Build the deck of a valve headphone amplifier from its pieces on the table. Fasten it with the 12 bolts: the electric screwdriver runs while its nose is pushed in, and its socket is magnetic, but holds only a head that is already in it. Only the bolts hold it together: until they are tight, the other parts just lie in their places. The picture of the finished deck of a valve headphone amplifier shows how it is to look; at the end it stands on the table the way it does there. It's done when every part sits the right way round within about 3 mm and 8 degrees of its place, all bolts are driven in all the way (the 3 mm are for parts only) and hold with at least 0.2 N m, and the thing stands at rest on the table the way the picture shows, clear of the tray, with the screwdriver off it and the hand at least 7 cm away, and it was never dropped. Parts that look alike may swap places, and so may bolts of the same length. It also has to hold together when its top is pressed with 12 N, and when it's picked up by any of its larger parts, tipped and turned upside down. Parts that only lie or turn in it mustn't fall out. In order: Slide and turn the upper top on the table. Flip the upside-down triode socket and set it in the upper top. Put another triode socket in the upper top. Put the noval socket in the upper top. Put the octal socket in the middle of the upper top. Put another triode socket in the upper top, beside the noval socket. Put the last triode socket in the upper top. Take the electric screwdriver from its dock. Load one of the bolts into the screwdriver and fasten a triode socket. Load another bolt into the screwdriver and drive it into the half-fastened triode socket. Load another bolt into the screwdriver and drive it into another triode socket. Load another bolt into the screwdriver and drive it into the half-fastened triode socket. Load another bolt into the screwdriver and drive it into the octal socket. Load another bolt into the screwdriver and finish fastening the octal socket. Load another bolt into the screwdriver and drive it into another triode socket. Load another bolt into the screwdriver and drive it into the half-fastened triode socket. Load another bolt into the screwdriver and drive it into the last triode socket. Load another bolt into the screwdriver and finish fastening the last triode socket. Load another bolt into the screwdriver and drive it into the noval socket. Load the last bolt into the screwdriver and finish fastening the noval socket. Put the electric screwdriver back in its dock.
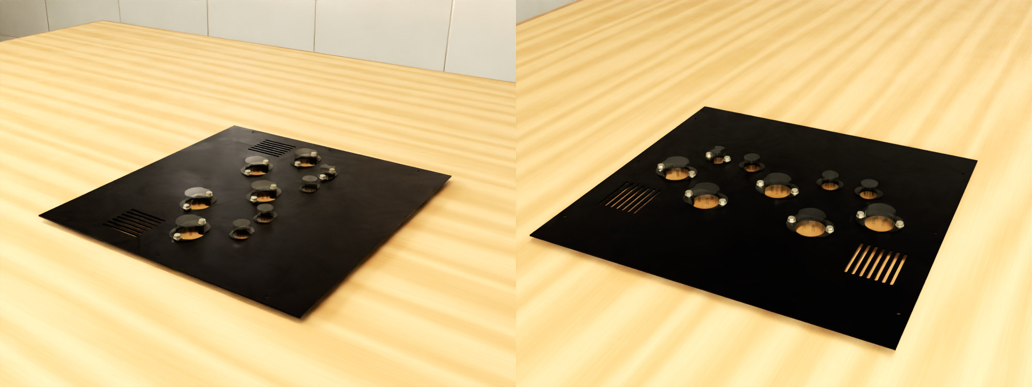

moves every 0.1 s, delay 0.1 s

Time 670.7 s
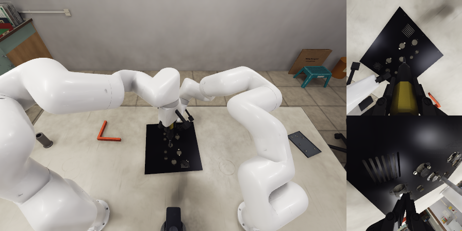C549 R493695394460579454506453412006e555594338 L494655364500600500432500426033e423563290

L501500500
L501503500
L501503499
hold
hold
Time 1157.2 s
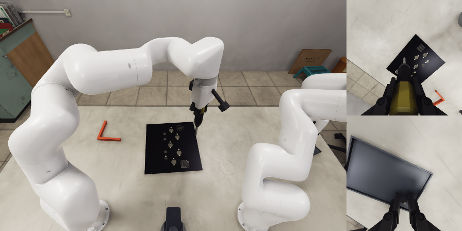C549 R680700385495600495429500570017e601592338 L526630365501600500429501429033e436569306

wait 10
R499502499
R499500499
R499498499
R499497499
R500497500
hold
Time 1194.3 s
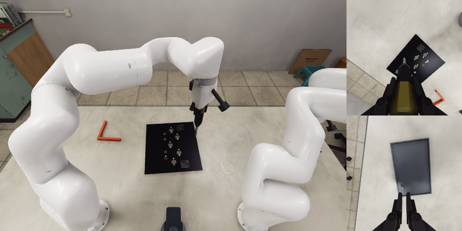C549 R681688386503599487402501479008e601587334 L526630365501600500429501429033e436569306

R504494499503530499500
R504492500503532499500
R504493500502533500500
R505494499502533500504
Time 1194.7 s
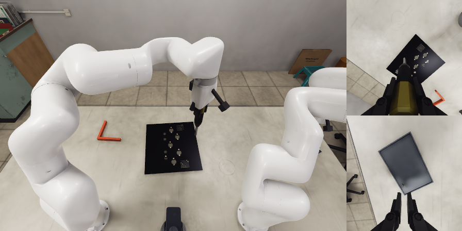C549 R683685386501600490402502519012e600587334 L526630365501600500429501429033e436569306

R505496500502533500500
R504500501502533500505
R502504501501530501500
R501506500501526501500
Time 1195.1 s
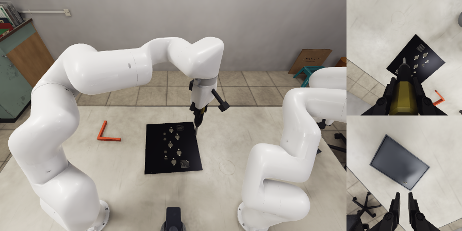C549 R684684386497600494421501561017e601589335 L526630365501600500429501429033e436569306

R501507500501517500500
R500511498500508500500
R499510499
R500505499
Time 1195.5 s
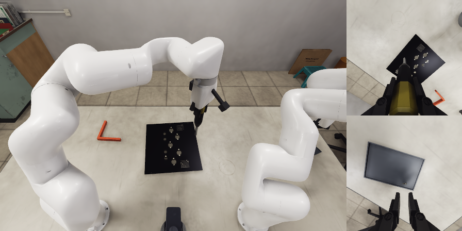C549 R685687386495600495440500580017e601591337 L526630365501600500429501429033e436569306

R501501500500500500500
hold
R500500500
hold
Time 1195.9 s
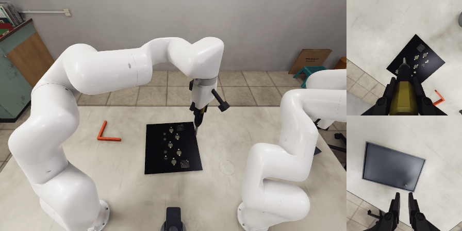C549 R685688386494600495440500580017e601591337 L526630365501600500429501429033e436569306

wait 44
R499501500
R496506499
R493512497500501500500
R490516496
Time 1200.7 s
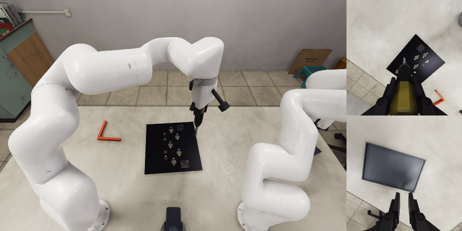C549 R684689385495600495440500580017e601591337 L526630365501600500429501429033e436569306

R491517495
R494515497
R498513498
R500509501
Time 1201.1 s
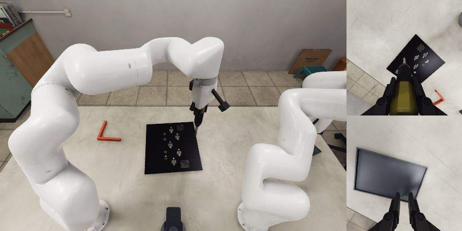C549 R681696383494600495441501581017e600591338 L526630365501600500429501429033e436569306

R500508500
hold
R500501500
hold
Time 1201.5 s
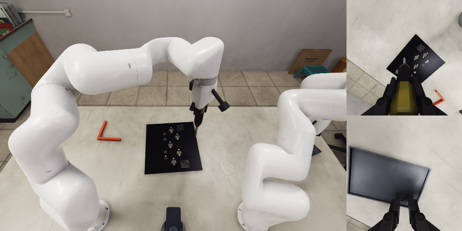C549 R681699384494600495441500580017e600593339 L526630365501600500429501429033e436569306

hold
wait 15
R500501500
R500503499500501500500
R500504498
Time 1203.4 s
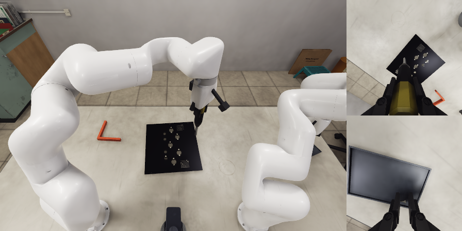C549 R681699384495600495441500581017e600593339 L526630365501600500429501429033e436569306

hold
hold
hold
R500500500
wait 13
R500500500500500500503
R500500500500500500503
R500500500500500500497
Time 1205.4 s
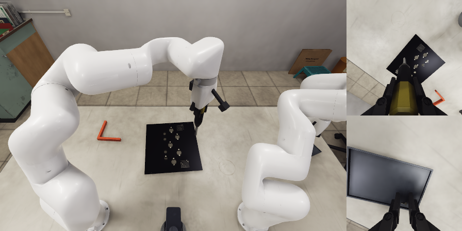C549 R681700383494600495441501581017e600593339 L526630365501600500429501429033e436569306

hold
hold
hold
hold
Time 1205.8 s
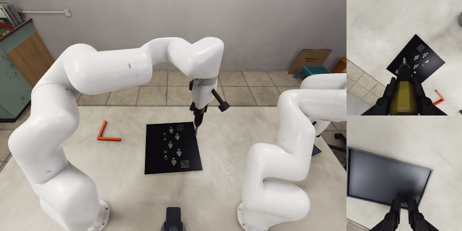C549 R681700383494600495441501581014e600593339 L526630365501600500429501429033e436569306

hold
hold
R500500500500500500503
R500500500500500500497
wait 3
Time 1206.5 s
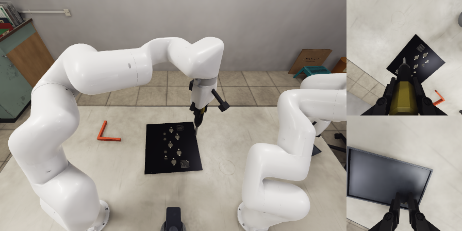C549 R681700383495600495441501581013e600593339 L526630365501600500429501429033e436569306

R500500500500500500497
hold
hold
hold
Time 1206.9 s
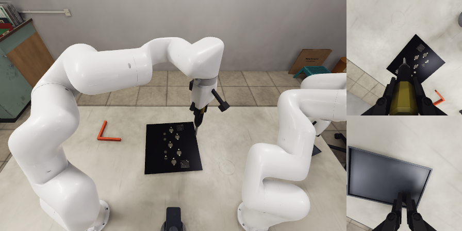C549 R681699383495600496441500581009e600593339 L526630365501600500429501429033e436569306

R500500500
hold
hold
hold
hold
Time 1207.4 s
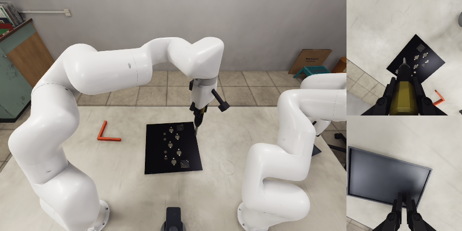C549 R681699383495600495441501581008e600593339 L526630365501600500429501429033e436569306

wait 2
R500500500500499500500
R500497500500496500500
R500495501501492500500
R500494501501486500500
R500497500501482501500
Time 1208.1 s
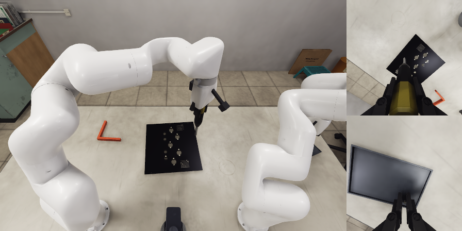C549 R681698383495600496437500578008e600592339 L526630365501600500429501429033e436569306

R499499500501480501500
R500499500501481501500
R499499501501480501500
R501499499502481501500
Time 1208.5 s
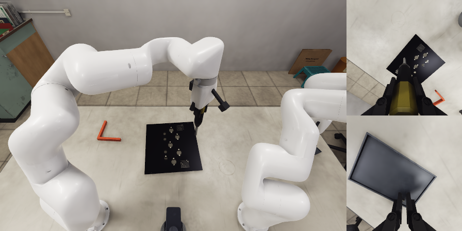C549 R681697384495600496419498558008e601591337 L526630365501600500429501429033e436569306

R500499499502481501500
R500500500501481501500
R500499500501480501500
R501499500501481501500
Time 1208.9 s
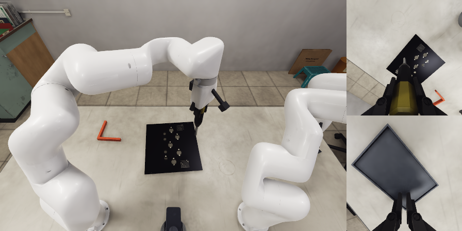C549 R681697383494600496406496534008e603590336 L526630365501600500429501429033e436569306

R500499500501481500500
R500500501501481500500
R500499500502481501500
R500499500502481501500
